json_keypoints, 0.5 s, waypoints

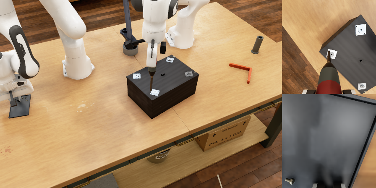R 164 -727 16, 0 0 -100, -1 -100 0, 11. L 527 -123 341, -1 -2 -100, -86 50 0, 36. Camera 1279 -528 998, -64 30 -71, 43 91 0
{"right": {"points": [163.7, -727.3, 136.0, 163.9, -711.9, 16.0, 163.5, -742.8, 16.1]}, "left": {"points": [528.2, -120.5, 461.5, 503.1, -109.1, 341.4, 551.1, -137.1, 341.6]}}

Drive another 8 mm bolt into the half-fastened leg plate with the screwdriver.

{"right": {"points": [169.2, -727.4, 141.8, 169.4, -713.3, 21.7, 169.1, -741.9, 21.8]}, "left": {"points": [528.0, -120.6, 462.5, 518.3, -118.1, 342.5, 535.8, -128.3, 342.6]}}
